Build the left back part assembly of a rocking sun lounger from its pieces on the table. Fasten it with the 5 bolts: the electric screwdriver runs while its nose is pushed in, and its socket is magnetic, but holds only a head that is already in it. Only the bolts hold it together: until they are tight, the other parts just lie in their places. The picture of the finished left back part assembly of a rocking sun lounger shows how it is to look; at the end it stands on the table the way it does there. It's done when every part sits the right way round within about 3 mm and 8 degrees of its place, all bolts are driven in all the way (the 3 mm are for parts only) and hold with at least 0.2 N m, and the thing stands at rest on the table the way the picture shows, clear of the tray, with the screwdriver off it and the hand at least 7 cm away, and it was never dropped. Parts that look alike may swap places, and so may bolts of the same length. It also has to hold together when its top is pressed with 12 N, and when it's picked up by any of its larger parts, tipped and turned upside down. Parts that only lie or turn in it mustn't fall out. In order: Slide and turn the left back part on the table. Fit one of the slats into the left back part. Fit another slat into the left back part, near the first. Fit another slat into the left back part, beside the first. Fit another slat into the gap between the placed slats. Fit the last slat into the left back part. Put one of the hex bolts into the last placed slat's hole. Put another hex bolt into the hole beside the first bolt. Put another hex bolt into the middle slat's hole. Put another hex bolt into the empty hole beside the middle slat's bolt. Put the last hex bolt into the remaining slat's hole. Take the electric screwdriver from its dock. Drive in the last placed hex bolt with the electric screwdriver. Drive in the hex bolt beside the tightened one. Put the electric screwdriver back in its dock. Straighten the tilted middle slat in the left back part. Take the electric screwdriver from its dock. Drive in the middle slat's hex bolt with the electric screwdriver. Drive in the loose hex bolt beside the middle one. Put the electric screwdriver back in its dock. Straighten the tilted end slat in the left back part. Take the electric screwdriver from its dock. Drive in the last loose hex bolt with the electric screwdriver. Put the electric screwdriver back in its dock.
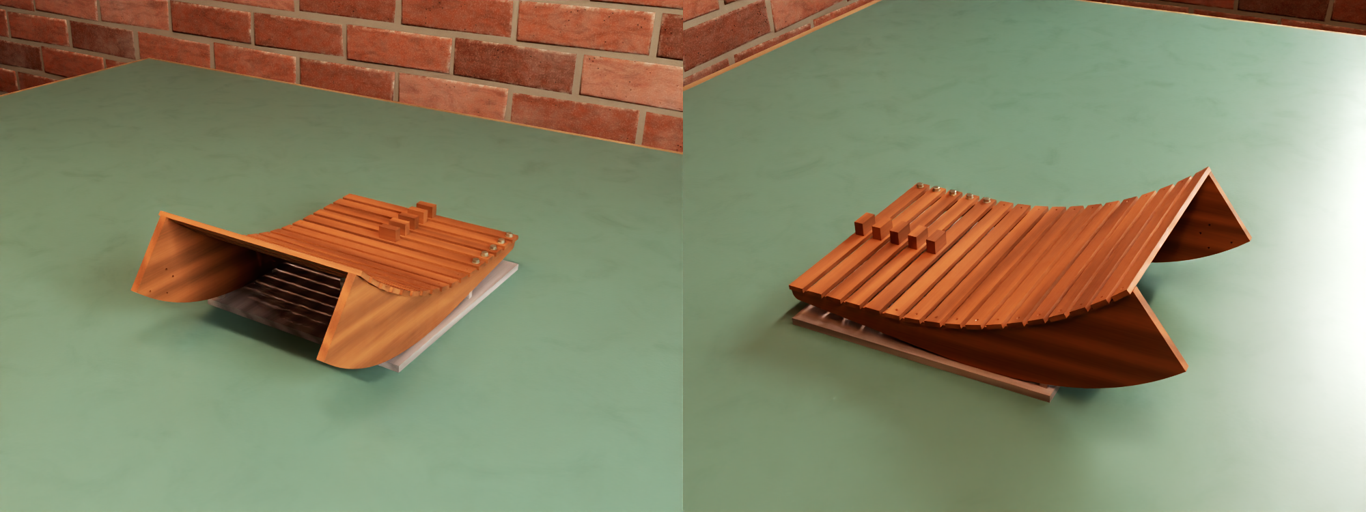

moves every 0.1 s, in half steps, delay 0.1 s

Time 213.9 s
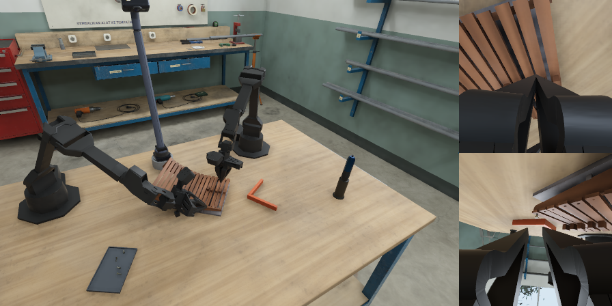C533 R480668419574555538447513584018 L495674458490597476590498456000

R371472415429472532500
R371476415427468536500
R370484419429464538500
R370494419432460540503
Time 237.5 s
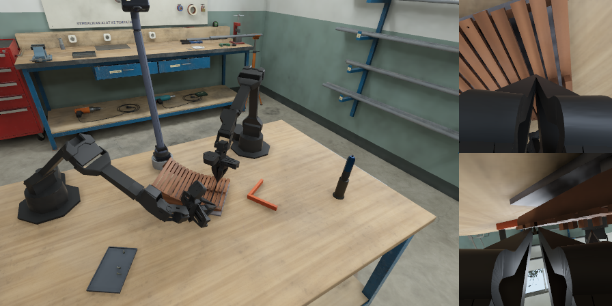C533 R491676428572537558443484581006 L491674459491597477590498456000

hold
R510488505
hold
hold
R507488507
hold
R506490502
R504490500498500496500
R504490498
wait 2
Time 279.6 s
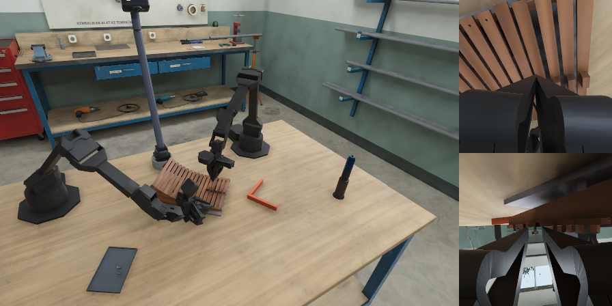C533 R487676429574535558440495580014 L486674460490597476590498456000

R497402486499502490500
R497406486
hold
hold
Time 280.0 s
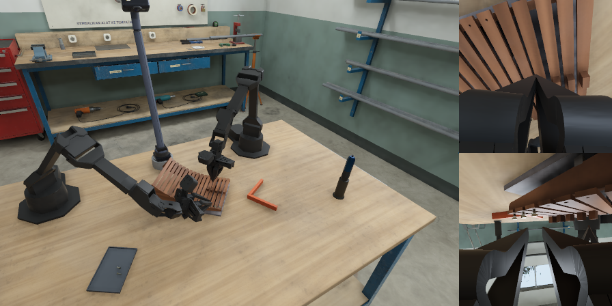C533 R486670428574535558440495580014 L486674460490597476590498456000

hold
hold
hold
hold
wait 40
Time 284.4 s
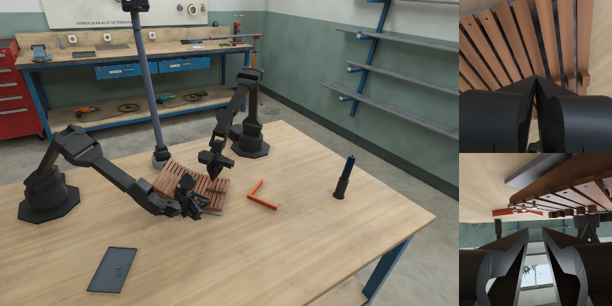C533 R486669428574535558440495580014 L486674459490596476590498456000

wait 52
R503452492499500494500
R497442490500502498500
R486434481504504504500
R465434461508508523500
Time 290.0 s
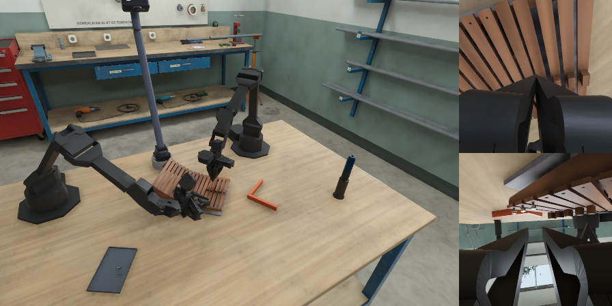C533 R485669428573536558440493580014 L486674459490596476590498456000

R439450441515514541500
R417466419515520557500
R403474408513524565500
R400474401508526569500
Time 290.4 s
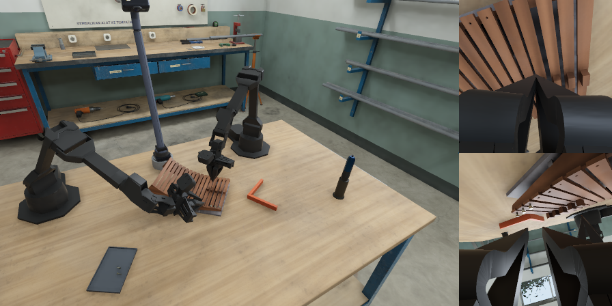C533 R476667421566550557452470582014 L486674459490596476590498456000

R400470403504528571500
R400468405498530570500
R402464403492532570500
R400478401488534571500
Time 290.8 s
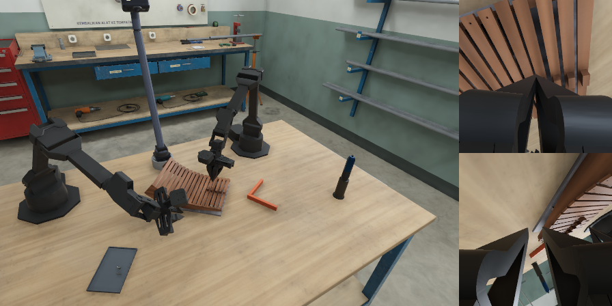C533 R462670408550570552479451585014 L486674459490596476590498456000

R396492399484536573500
R394500397480540571500
R392502397476542568500
R391502394473544564500
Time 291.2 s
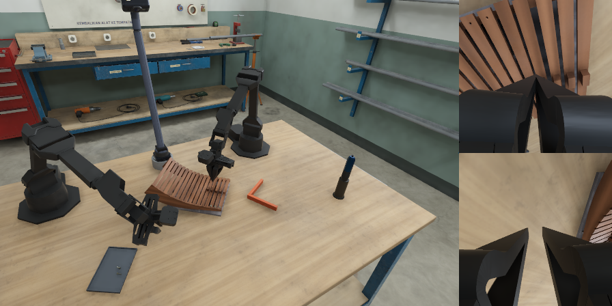C533 R445672394524588540518455588014 L486674459490596476590498456000

R389500392471546562500
R391502392469546558500
R400508401470544550500
R428520426475532534500
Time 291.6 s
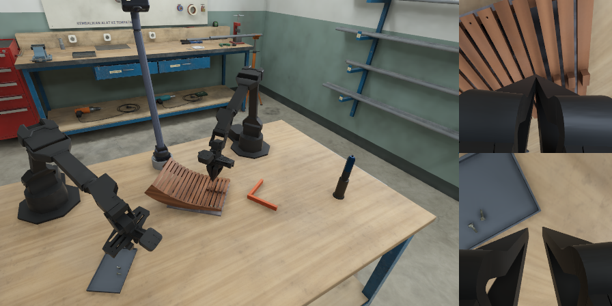C533 R425676377494597523555484582014 L486674459490596476590498456000

R458526452484520519500
R480522476
hold
hold
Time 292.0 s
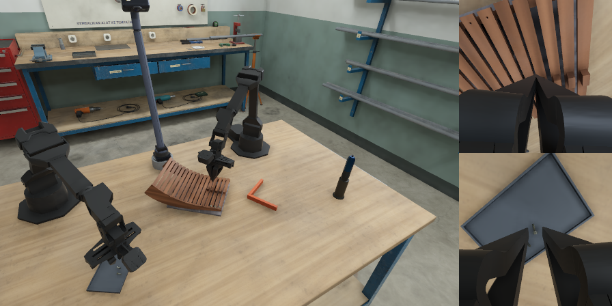C533 R418680370485598516564497577014 L486674459490596476590498456000

hold
hold
R499492494498502500500
hold
hold
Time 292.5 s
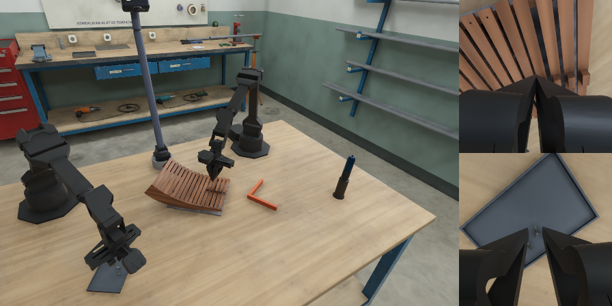C533 R418681370484597516564498577014 L486674459490596476590498456000

hold
hold
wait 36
R502488496496498498503 L495486494
R504488498496490496500 L498504496498500502500
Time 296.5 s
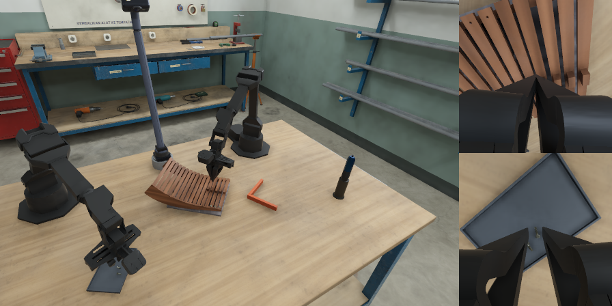C533 R418681370484597516564498577017 L486673459490596475590498456000

R506492501497480494494 L502520498500500500500
R504498502497472494500 L506530502
R504504504496470496495 L504530502
R502508504496472498500 L502520500
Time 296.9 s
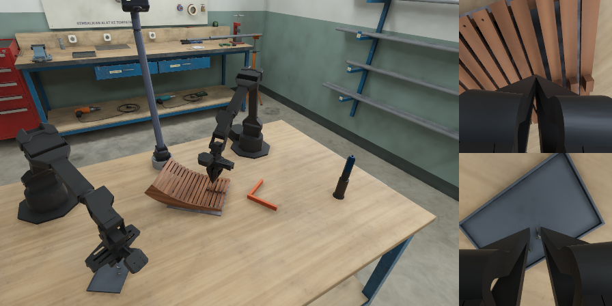C533 R417683370483598514555498583009 L486678460490597476590498456000

R502508502498478498500 L498512500498502500500
R502508502498484500500 L500508500500502500500
R504508502 L500506502
R504506502
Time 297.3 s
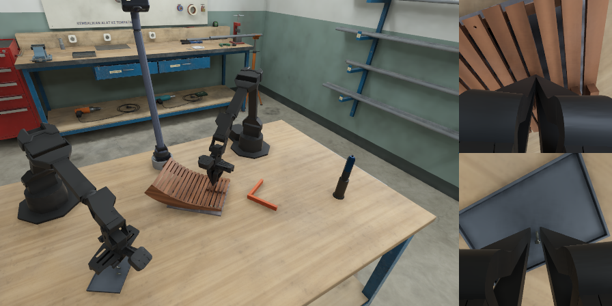C533 R417686370481598512547498588009 L486680460490597477590498456000

R506504502 L500500500
R504502504 L498496500
R504502504 L498494500
hold
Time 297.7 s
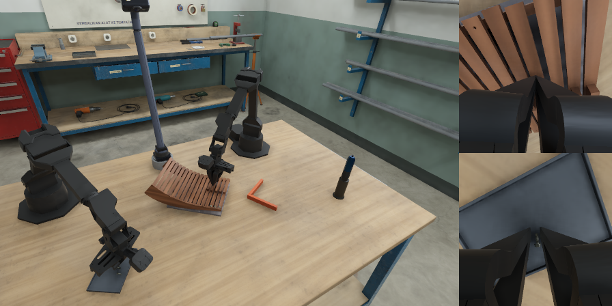C533 R417687370481597512547498588009 L486680460490597477590498456000

L496494500498500502500
hold
hold
hold
hold
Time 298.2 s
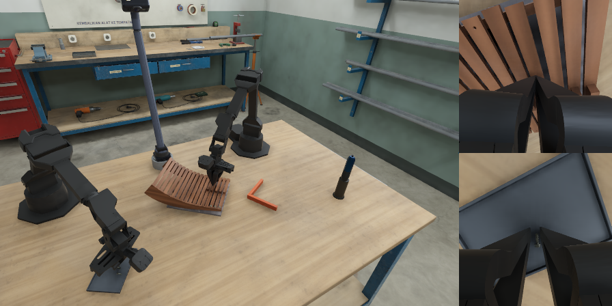C533 R417687370481598512547498588010 L486680460490597477590498456000

hold
hold
hold
hold
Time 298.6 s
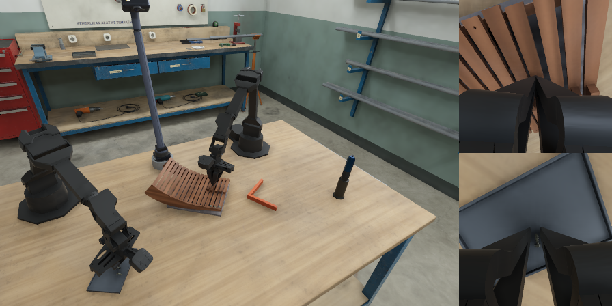C533 R417687370481598512547498588010 L486680460490597477590498456000

hold
hold
R506492501498498498500
R508482495496500496500
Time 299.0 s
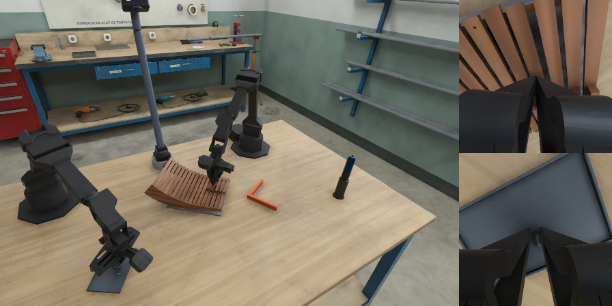C533 R417687370481598512547498588010 L486680460490597476590498456000

R509476491495500494491
hold
hold
hold
R508474495
